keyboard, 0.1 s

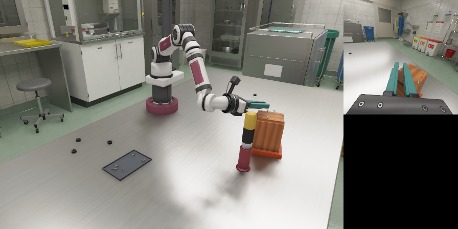R 340 354 830, 92 19 35, 36 0 -93, 11. Camera 530, 0 43 90, 100 0 0

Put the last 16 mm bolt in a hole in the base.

> a12 r2 s3 e1 j2
